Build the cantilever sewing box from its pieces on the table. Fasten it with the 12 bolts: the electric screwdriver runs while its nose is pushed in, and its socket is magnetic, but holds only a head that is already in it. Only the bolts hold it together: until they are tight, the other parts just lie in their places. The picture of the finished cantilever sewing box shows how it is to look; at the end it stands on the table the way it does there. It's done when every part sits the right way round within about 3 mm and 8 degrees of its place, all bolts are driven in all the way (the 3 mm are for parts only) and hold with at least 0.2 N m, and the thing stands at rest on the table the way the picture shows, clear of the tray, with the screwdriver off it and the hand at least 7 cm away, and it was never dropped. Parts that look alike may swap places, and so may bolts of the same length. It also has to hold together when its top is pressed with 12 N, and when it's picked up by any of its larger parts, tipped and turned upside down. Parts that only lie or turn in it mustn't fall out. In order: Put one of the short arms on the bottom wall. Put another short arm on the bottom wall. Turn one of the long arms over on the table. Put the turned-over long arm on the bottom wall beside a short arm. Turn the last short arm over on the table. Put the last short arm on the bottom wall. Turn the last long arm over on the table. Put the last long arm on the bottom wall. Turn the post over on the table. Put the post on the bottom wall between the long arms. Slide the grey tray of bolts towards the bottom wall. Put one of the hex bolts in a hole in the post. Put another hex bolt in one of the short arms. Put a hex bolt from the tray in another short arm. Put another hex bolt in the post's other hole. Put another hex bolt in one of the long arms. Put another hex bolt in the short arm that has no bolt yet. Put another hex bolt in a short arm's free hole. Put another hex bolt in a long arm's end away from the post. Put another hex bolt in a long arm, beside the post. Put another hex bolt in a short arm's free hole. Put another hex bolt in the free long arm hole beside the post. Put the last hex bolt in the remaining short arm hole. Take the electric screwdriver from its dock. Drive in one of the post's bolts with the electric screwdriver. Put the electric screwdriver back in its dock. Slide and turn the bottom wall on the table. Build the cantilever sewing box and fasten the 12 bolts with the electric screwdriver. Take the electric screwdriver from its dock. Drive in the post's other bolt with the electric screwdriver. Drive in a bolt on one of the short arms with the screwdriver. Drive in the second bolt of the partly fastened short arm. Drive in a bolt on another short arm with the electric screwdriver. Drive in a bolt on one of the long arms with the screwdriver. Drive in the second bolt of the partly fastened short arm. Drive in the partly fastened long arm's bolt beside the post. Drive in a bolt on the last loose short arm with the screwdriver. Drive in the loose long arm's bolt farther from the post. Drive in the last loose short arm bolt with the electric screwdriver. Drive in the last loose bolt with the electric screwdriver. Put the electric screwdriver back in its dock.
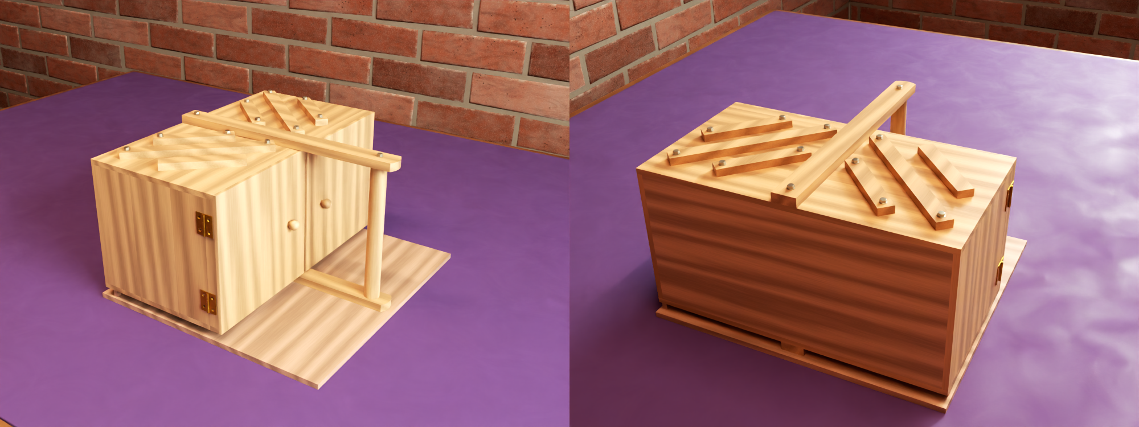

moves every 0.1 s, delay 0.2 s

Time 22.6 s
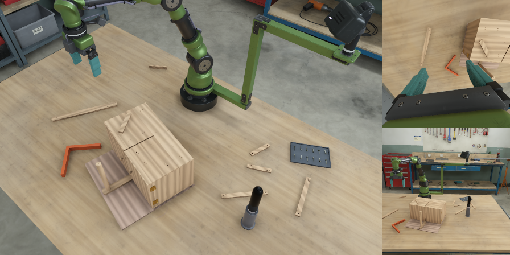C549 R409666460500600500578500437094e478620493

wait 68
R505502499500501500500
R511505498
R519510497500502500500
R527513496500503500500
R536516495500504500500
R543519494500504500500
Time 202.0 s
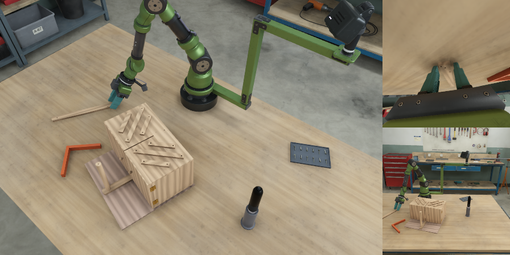C549 R408744494446581480534500406036e467625498

R500500500500500500497
hold
R500500500500500500497
hold
R500500500500500500497
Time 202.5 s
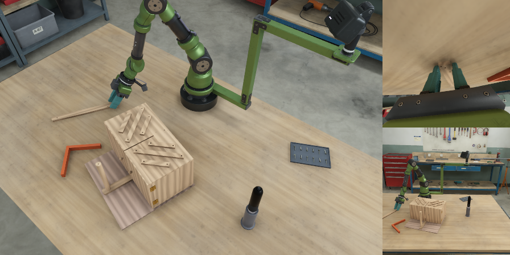C549 R408744494446581480534500406027e467625498

hold
R500500500500500500497
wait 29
R500498500
R500493500
R500487500
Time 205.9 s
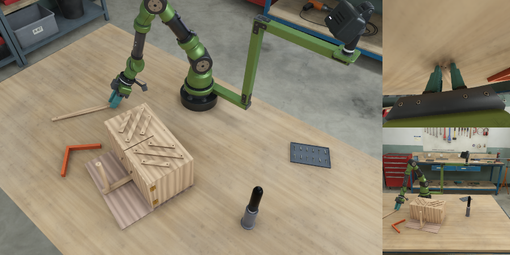C549 R408744494446581480534500406024e467624498

R500481500
R500474500500499500500
R499471500500496500500
R497472500500494500500
R496475501500492500500
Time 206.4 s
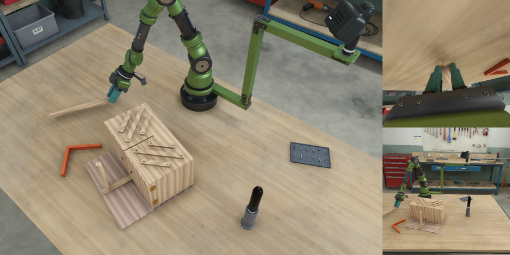C549 R408734494446582479536500407024e476620502

R496475501500490500500
R495473500500486500500
R493471500500482500500
R492468501502479498500
R491465504504477495500
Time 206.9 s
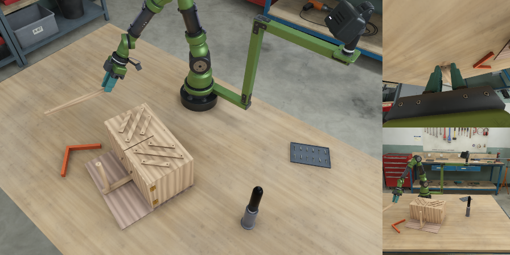C549 R405717494453582467557500418024e488616507

R490465506508478492500
R491468507513481489500
R492473508517484488500
R491476510519485487500
R490477510520485488500
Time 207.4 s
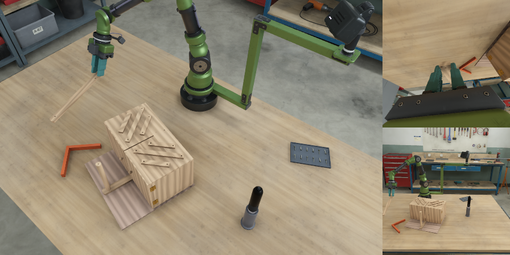C549 R400700497480593470583500445024e484617506

R490476509521485489500
R490476510522486491500
R490476511523486492500
R489477512523487493500
R488479513524489493500
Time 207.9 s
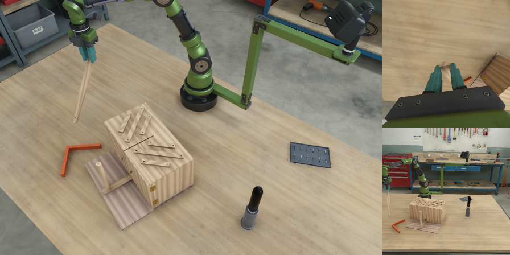C549 R395686502502600508595500470024e471622501

R487480513525492494500e479516477
R487481512526495495500
R488483511527497495500
R489487511528499495500
R489491510528500495500
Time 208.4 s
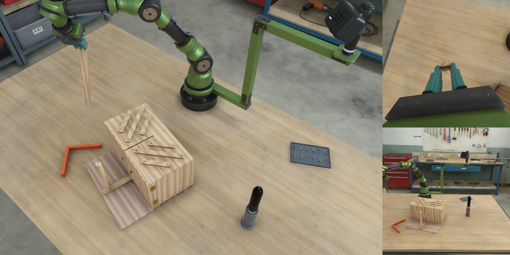C549 R389676508509587549598500482024e462629492

R490495509527500495500
R491500509527500495500
R493506508528500495500
R494514506526500496500
R495521504522500496500
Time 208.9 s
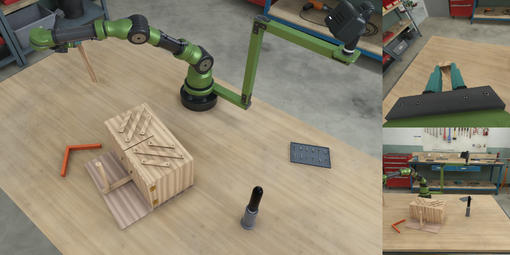C549 R383674514516545588598500483024e451644477

R496525501516500497500
R497527498509500498500
R497524492501500500500
R497519485495500501500
R497515480491500502500
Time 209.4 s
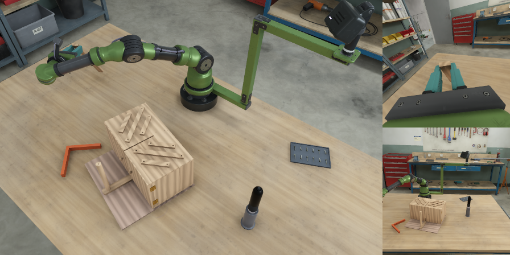C549 R381687513517522596598500483024e446656470

R496513477488500502500
R496513476487500502500
R495514476487500502500
R496515476487500502500
R496515477486500502500
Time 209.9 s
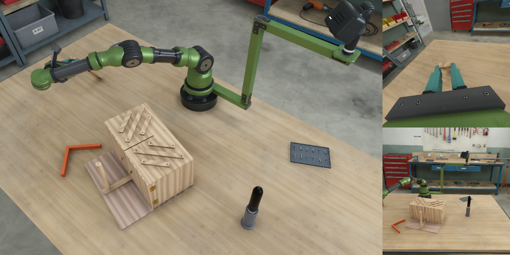C549 R379695501516542589598500482024e444660470

R496517478486500503500
R496518479486500503500
R496519479486500503500
R496519479486500503500
R496521480485500503500
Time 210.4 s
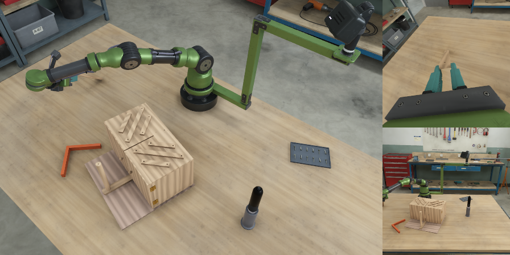C549 R377704489514564576598500482024e442662471

R496523481485500503500
R496523482485500502500
R496522483485499502500
R497523484485500503500e499490513
R498524485485500503500
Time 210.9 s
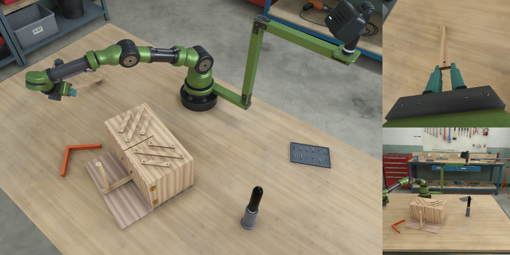C549 R375716478510582556598499483024e441660474

R498525486484500503500
R498525488484500503500
R498526490485500503500
R498526491485500503500
R498526493485500503500
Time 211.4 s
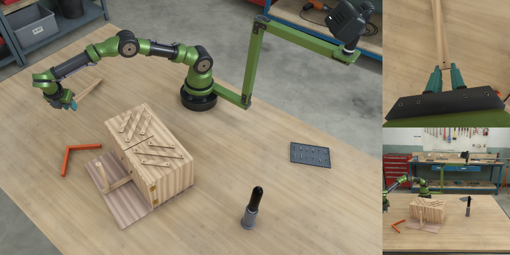C549 R374730471506595531598500483024e440655482

R499526495485500503500
R500523496487500503500
R500519496488500502500
R500515497491500501500
R499510499494500501500
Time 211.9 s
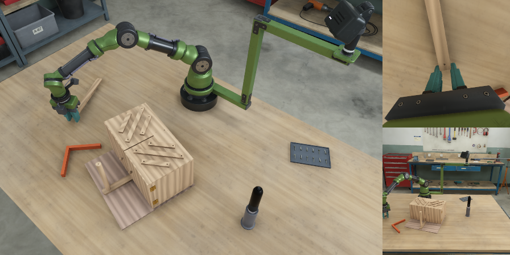C549 R373743468501600505598500483024e439653491

R500505500
R500502501
R500500500499500500500
hold
R500500500
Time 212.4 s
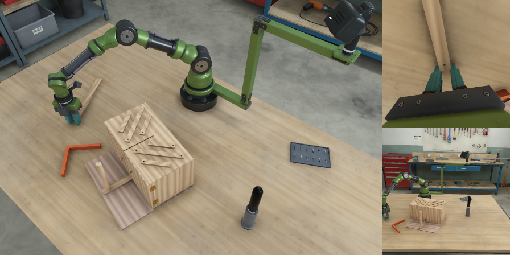C549 R373745468500600500598500483024e438654494

R500500500501500500513
hold
R500500500500500500500
hold
hold
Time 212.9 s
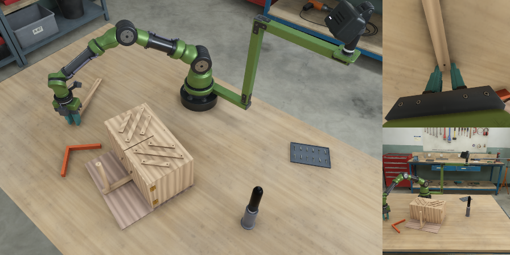C549 R373745468500600500598500482024e438654494

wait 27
R500499500
R500497500
R500494501500502500500
R500492501500506500500
R500491501500512500500
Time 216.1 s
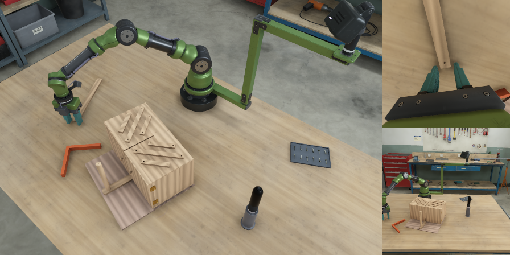C549 R373744468500600500598500481037e438653494

R500491500500517500500
R500492501500522500500
R500492502500526500500
R501492502500527500500
R501491503500527500500
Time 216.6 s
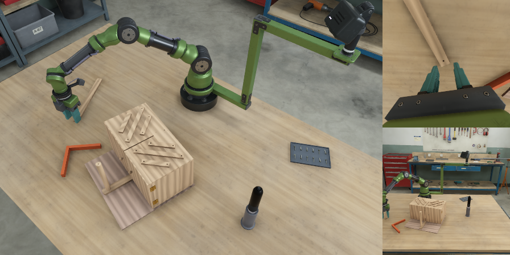C549 R373739469500600500586500449037e440650492

R501489504500527500500
R501488503500528500500
R500487503500528500500
R500486504500527500500
R500486504500527500500
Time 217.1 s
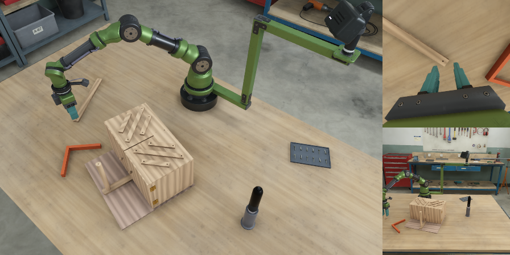C549 R374733470500600500549500413037e443647490

R500486504500528500500
R501485504500528500500
R501485505500527500515
R501484505500527500500e505494501
R501483505500527500500
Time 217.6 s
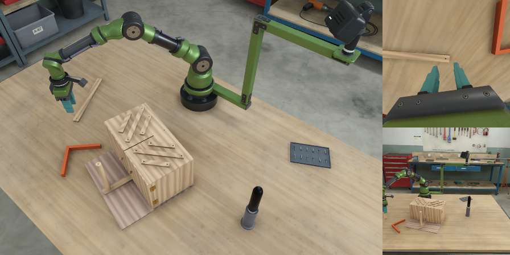C549 R374725473500600500499500400037e446643489

R501484506500528499500
R501485505500528500500
R501485504500527500500
R501485504500527500500
R500485504500528500500
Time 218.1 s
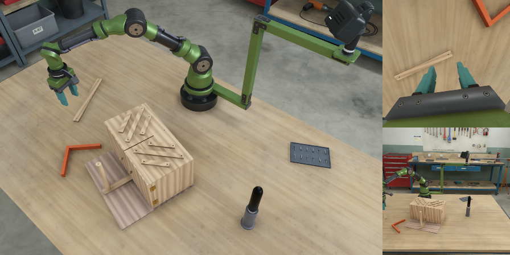C549 R374717475500600500449500414052e449641488

R500485504500528500500
R501486504500527500500
R501487505500527500500
R501489504500527500500
R501490502500527500500
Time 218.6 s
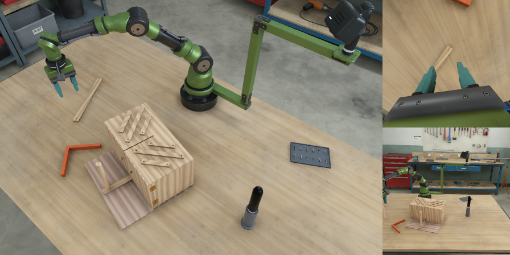C549 R375710478500600500415500447052e451639487

R500491502500527500500
R500492502500528500500
R501494502500525500500
R501496501500521500500
R500497501500516500500
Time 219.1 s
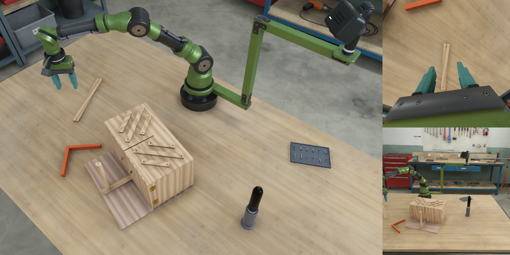C549 R375704479500600500400500500052e452638485

R500498501500511500500
hold
R500500500500501500500
hold
hold
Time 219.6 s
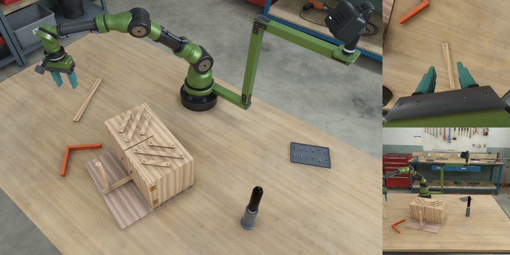C549 R375703479500600500402500517052e453638484

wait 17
R500501500
R500505500
R500512500
R501521500
R501529500
R501534501
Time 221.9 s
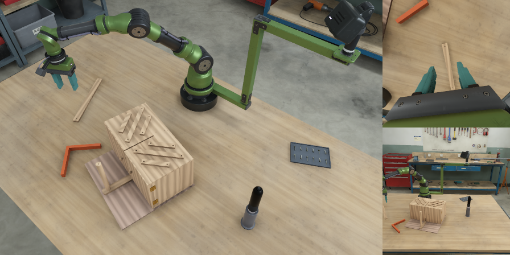C549 R375708479500600500401500517052e452639484

R501536502500500500484
R500536502
R500536501
R500536500
R499535500
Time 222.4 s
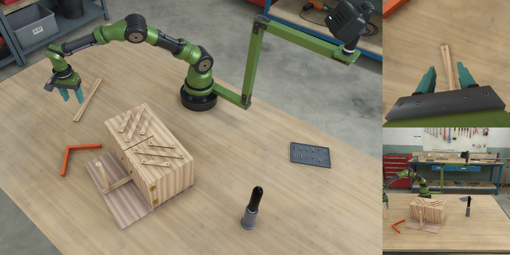C549 R375726480500600500401500517052e450643482

R499531501
R500526501
R500520501
R500515501
R500509500
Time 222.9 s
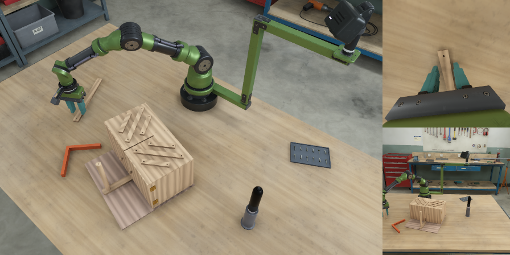C549 R375744480500600500401500517036e444650481

R500505499
R500502499
R500501499500500500464
hold
hold
hold
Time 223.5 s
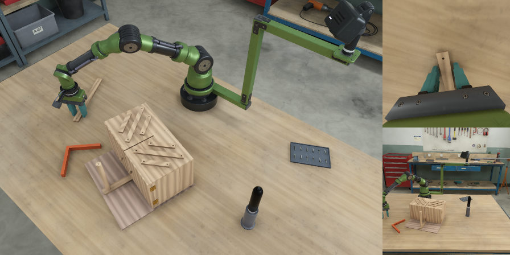C549 R375746481500600500401500517036e444651480

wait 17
R500500500
R500498500
R501491499500499500500
R502483499500496500500
R506475496500491500500
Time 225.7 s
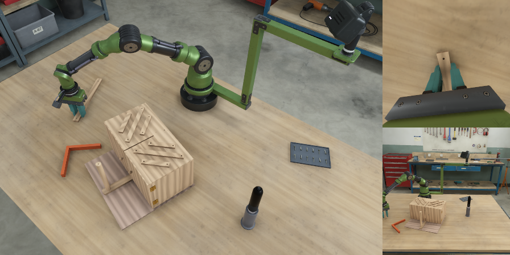C549 R375745480500600500401500517023e444651480

R510468493500487500500
R515464489501482500500
R519462487501477499500
R524463483500476499500e525474507
R527464481500477499500
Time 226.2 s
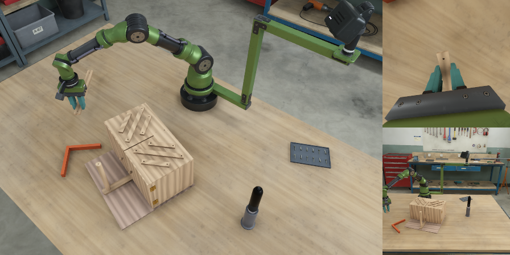C549 R382727476499600500401499488023e453639481

R528465481500478500500
R530467481500478499500
R532468479500479499500
R533469478500480500500
R534470476500480500500
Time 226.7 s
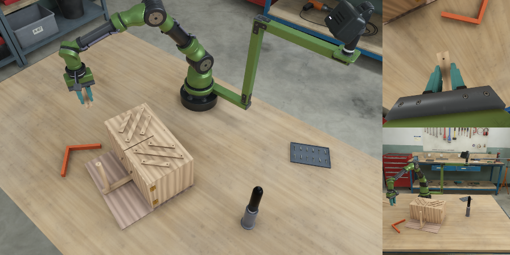C549 R398709465500600500414500448023e469626485

R534470476500481499500
R534472476501481499500
R534474477501481500500
R535476477500480500500
R536478476500480499500
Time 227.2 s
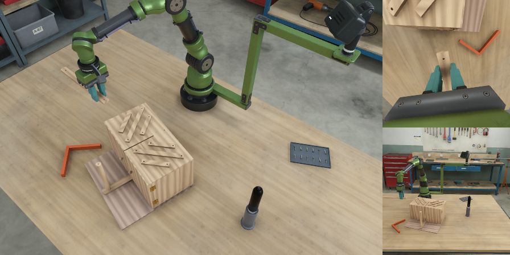C549 R417693453499600500439500421023e483619490

R537480474500480499500
R537482473500480500500
R538485474500479500500
R539487475500477499500
R540490475500476499500
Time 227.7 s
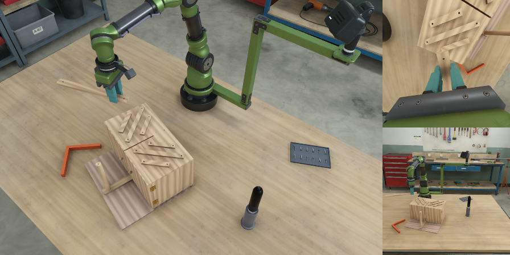C549 R435683440499600500470500405023e491617493

R540495474500475500500
R537501475500474500500
R533505477500474500500
R529513479500474500500
R525522482500474499500
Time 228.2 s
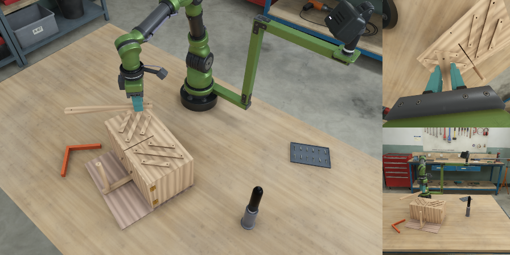C549 R457681426500600500521500402023e496616493

R518528487499478499500
R512531491499483500500
R507529494500488500500
R504524497500493500500
R502516499
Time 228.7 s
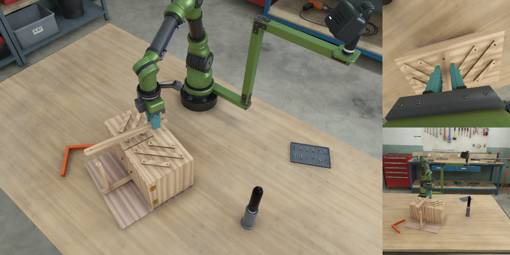C549 R467695419500600500556500417023e495617488

R500509500
R500504500
hold
hold
hold
